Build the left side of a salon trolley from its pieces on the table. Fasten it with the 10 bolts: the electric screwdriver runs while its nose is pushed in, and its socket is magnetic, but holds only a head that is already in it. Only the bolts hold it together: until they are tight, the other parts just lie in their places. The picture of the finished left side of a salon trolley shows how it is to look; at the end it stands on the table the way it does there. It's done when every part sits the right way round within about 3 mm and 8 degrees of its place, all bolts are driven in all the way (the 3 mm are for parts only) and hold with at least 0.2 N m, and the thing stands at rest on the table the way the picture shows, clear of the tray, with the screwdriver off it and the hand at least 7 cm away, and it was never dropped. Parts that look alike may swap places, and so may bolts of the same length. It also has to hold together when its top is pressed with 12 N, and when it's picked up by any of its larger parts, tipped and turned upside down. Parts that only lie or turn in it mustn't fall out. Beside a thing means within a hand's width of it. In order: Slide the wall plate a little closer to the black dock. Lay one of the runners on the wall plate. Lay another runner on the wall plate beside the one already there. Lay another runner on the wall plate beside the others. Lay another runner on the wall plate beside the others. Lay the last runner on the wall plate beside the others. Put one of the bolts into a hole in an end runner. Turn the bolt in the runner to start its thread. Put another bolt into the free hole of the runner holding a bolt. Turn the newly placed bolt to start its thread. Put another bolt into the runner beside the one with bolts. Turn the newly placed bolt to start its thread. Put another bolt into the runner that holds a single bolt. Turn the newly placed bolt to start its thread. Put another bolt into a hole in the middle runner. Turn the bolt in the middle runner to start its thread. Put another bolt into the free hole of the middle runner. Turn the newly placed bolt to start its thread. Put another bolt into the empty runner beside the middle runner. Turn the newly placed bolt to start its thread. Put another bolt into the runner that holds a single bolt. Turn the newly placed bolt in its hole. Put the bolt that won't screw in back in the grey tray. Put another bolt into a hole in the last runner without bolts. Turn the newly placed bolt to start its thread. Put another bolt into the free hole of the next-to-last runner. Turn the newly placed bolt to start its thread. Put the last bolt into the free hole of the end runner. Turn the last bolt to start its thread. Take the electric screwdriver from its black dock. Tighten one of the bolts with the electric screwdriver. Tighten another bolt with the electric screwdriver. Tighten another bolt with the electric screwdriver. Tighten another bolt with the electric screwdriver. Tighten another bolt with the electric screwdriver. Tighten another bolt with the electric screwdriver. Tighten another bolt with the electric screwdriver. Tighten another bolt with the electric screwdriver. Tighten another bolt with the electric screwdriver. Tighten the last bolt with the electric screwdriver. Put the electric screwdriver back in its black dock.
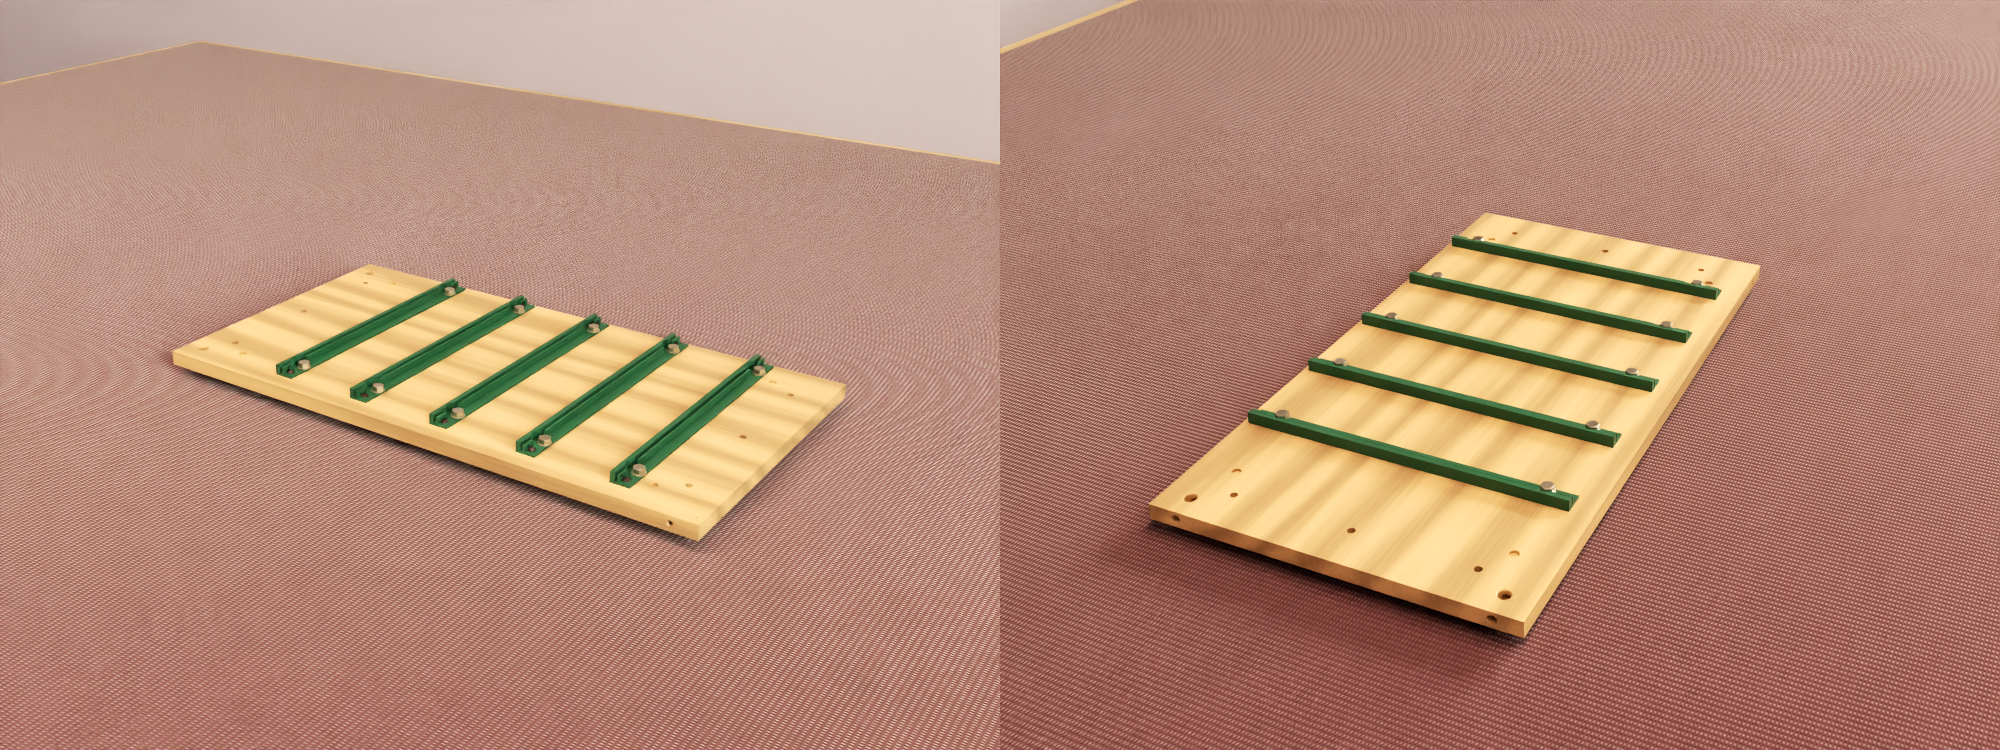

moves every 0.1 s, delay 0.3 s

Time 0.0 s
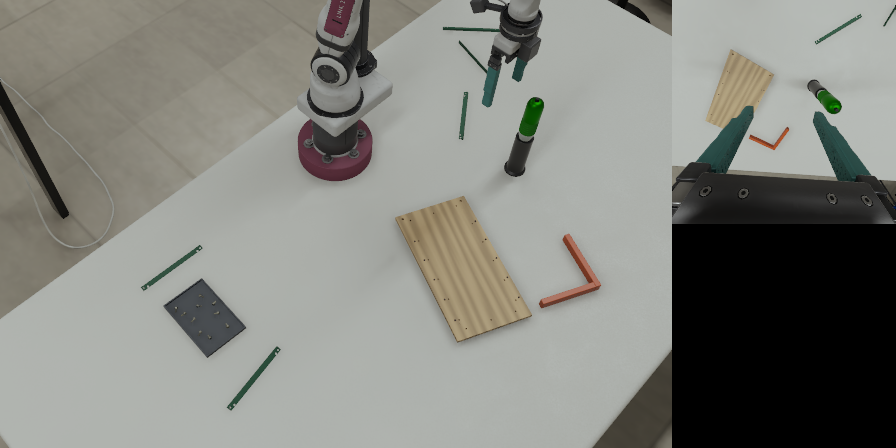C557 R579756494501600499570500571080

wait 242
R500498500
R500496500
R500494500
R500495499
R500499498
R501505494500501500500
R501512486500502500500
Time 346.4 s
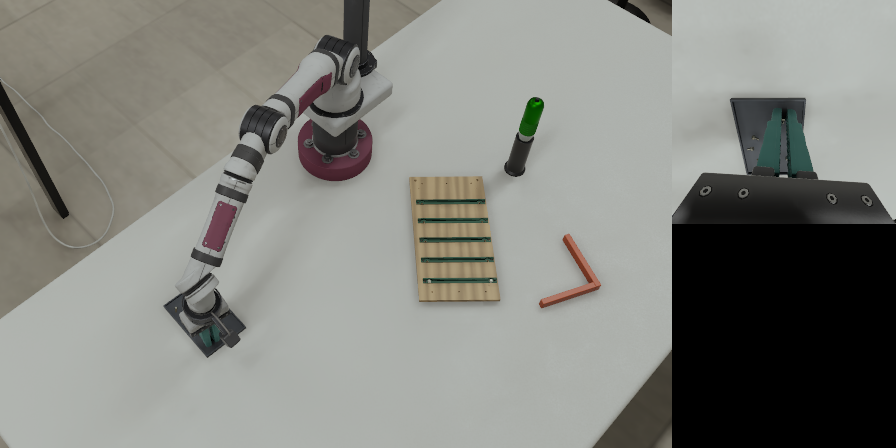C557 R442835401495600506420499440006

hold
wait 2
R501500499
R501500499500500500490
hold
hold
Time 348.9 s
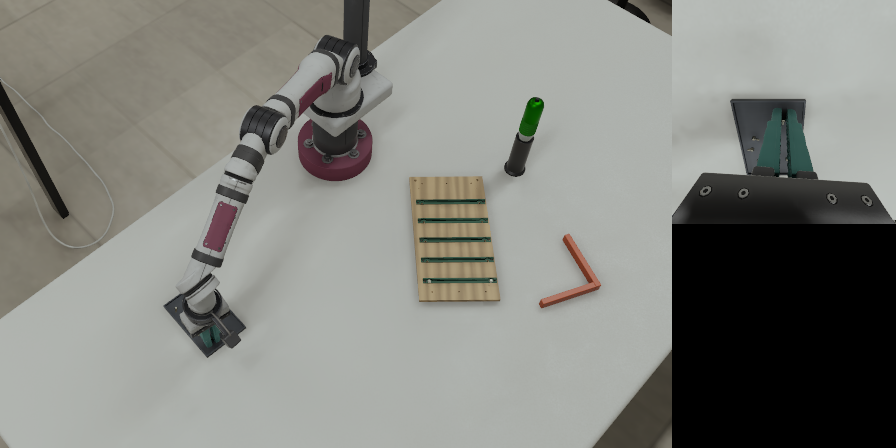C557 R443835401495600506420499440006

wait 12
R500498500
R501494500500499500500
R503486501499495499500
R507479501498490498500
R513479502497482497500
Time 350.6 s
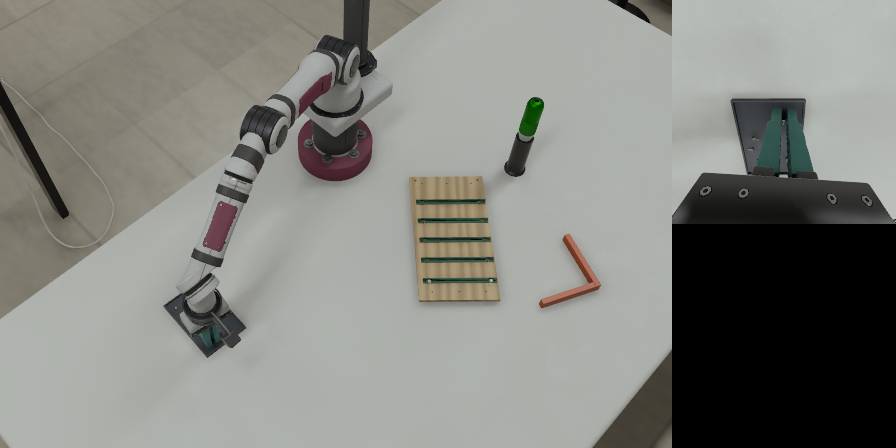C557 R443834401495600505420499440006

R519482503497473495500
R523489505497467493500
R526495506497463492500
R527499507497462491500
R527500507498461491500
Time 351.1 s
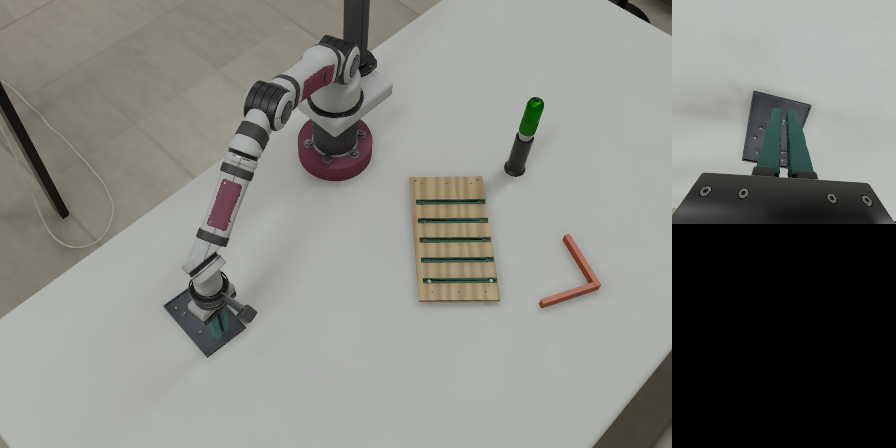C557 R450825402501600499448499414006

R528501507500461490500
R528500508501461490500
R527500508502461491500
R527501508503461491500
R527501509505461492500
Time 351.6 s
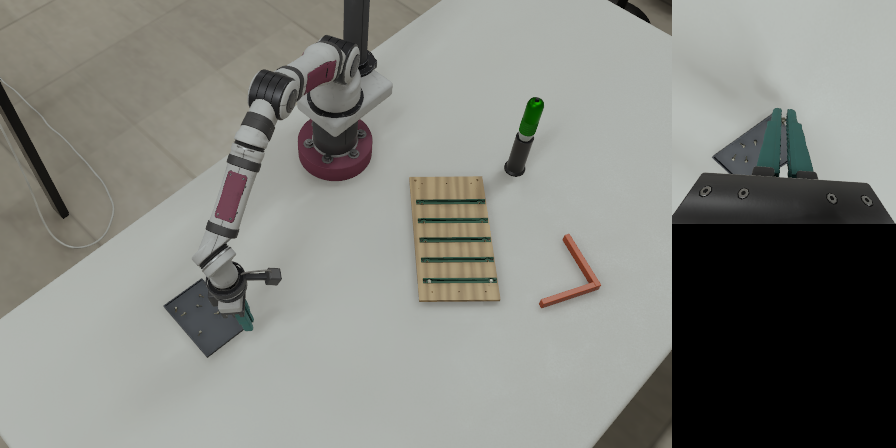C557 R465824406516599502516500401006

R526500510506461492500
R526500510507461493500
R527501510507461494500
R526501510508461495500
R525501510508461496500
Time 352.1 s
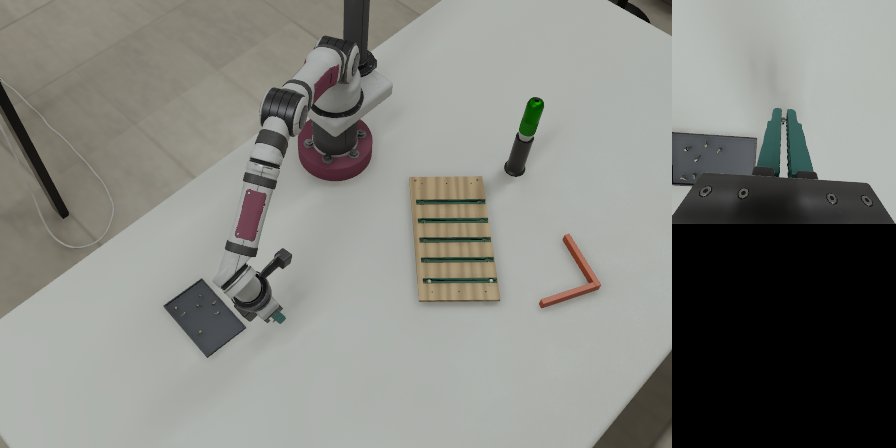C557 R478824411520595525576500436006

R526501511509461498500
R526500511509462499500
R525500511509462500500
R524500511509462501500
R525500512509462503500
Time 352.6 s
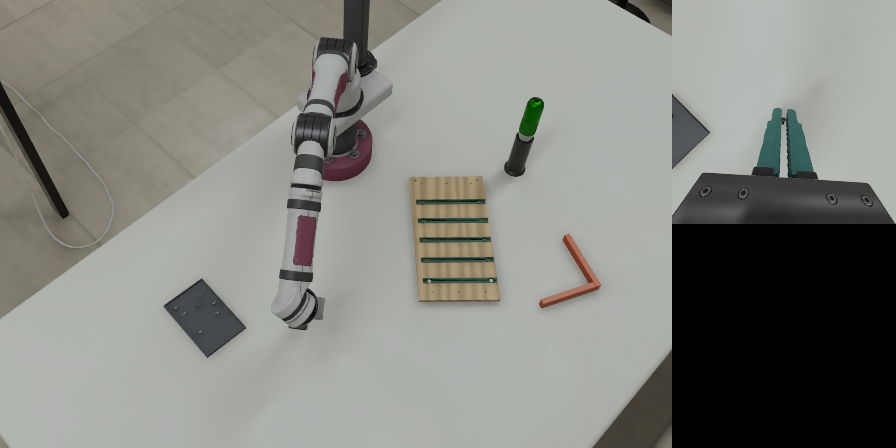C557 R491825416499588547600500501006

R525500512508461504500
R525500512507461505500
R525500513506462506500
R525499513506462507500
R524499512505462507500
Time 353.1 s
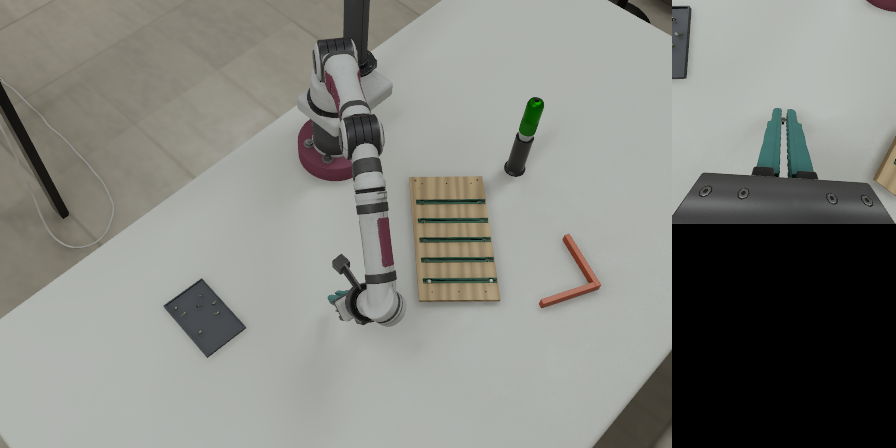C557 R504825422459580545575500566006

R524500512504462508500
R525500513503462508500
R525500513501462508500
R525499513500462508500
R525500513499462508500
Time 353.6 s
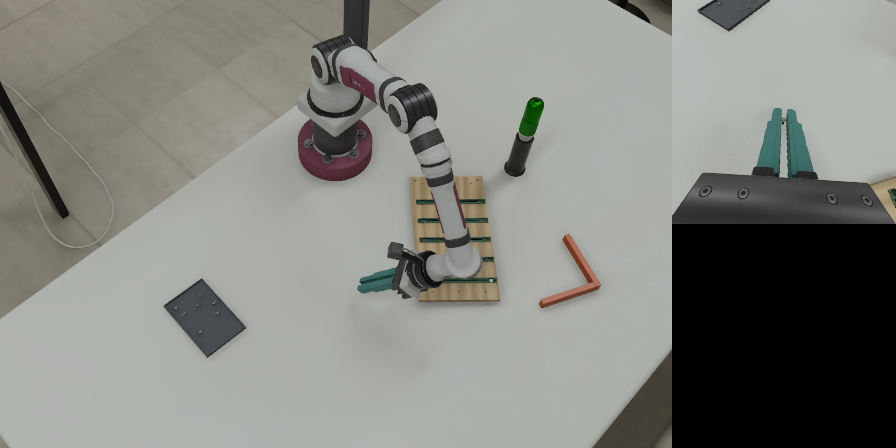C557 R517825428428569510513500599006

R525500513498463508500
R524500513497462508500
R524500513496462507500
R525500513494462506500
R525500512493462506500
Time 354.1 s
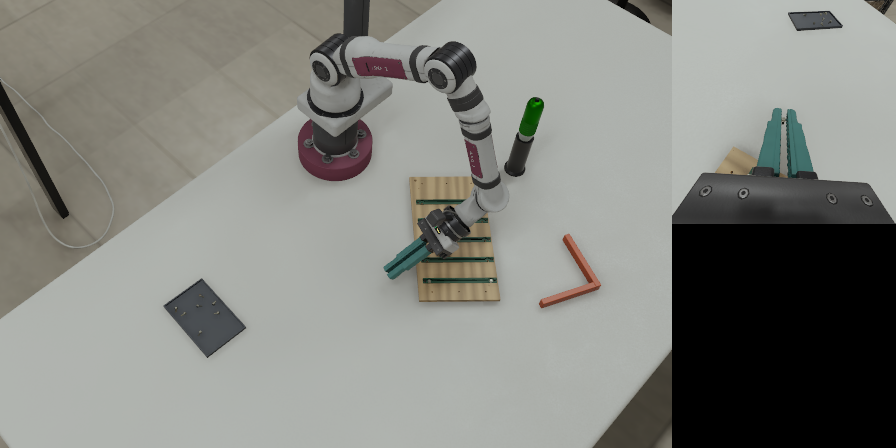C557 R531824435430556456446500584006

R524500512493462505500
R523500511493463503500
R522501510493467502500
R519502508494471501500
R514504506496480501500
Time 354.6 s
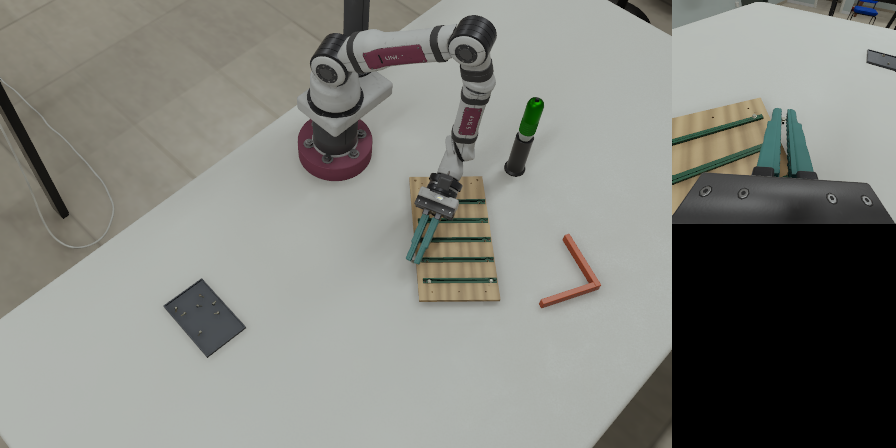C557 R543824442472543414405499531006

R508506504498488500500
R503506501499494500500
R501504500
hold
hold
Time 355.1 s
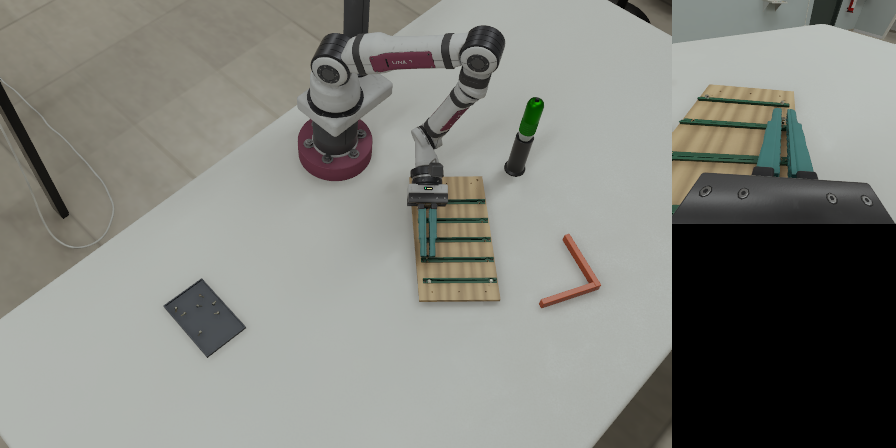C557 R550827445501537407400499499006

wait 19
R500501499
hold
R501502499
R501502500
R500502500
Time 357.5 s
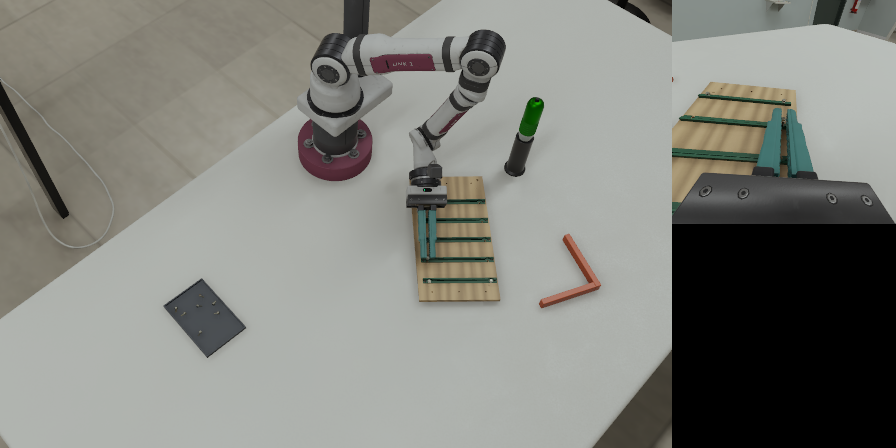C557 R550827444501537407400499498006

hold
R500502500
hold
hold
hold
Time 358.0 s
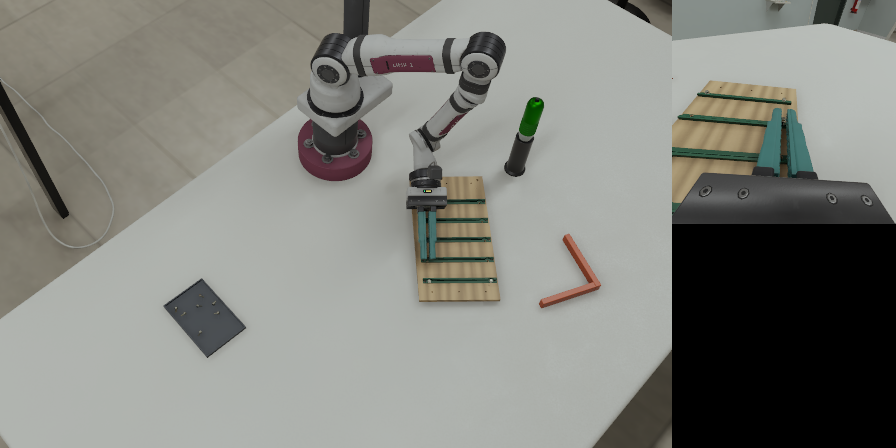C557 R550828444501537407400499498006

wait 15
R500501500
R500502499
R500503499
R500503500
R501502500
R501502500500499500500
